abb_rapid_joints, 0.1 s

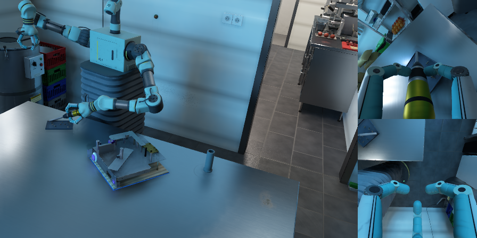R joints 119 70 -87 117 -125 146 -78, 356 -370 348, 0 0 -100, -34 -94 0, 36, tips 0 -26 133, 23 13 133, -22 13 133. L joints 49 47 -81 119 -140 28 -102, 446 20 68, 34 -81 -48, -94 -26 -24, 28, tips 0 22 132, 19 -11 132, -20 -11 132. Torso joints 332. Base. Camera 1734 1353 1025, -80 -39 -46, -49 86 11
T_ROB_R: MoveAbsJ [119.3,70.3,-87.4,116.5,-124.9,146.1,-77.5], vmax, fine, tool0;
T_ROB_R: g_MoveTo 35.9;
T_ROB_R: Set_thumb [0.0,-26.0,132.7];
T_ROB_R: Set_index [22.7,13.3,132.7];
T_ROB_R: Set_middle [-22.1,13.0,132.6];
T_ROB_L: MoveAbsJ [49.4,47.1,-80.6,119.0,-140.3,27.6,-102.2], vmax, fine, tool0;
T_ROB_L: g_MoveTo 28.3;
T_ROB_L: Set_thumb [0.0,22.3,132.0];
T_ROB_L: Set_index [18.6,-11.1,131.7];
T_ROB_L: Set_middle [-19.7,-11.0,132.1];
Set_torso [332.2];
Set_base [0.0,0.0,0.0];

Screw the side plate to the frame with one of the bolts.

T_ROB_R: g_MoveTo 36.0;
T_ROB_R: Set_thumb [0.0,-25.9,132.7];
T_ROB_R: Set_index [23.4,13.7,132.7];
T_ROB_R: Set_middle [-22.3,13.2,132.7];
T_ROB_L: MoveAbsJ [50.3,48.0,-81.7,119.3,-138.7,26.9,-103.3], vmax, fine, tool0;
T_ROB_L: g_MoveTo 13.4;
T_ROB_L: Set_thumb [0.0,7.1,121.7];
T_ROB_L: Set_index [-5.4,2.9,112.7];
T_ROB_L: Set_middle [2.6,-1.3,116.1];
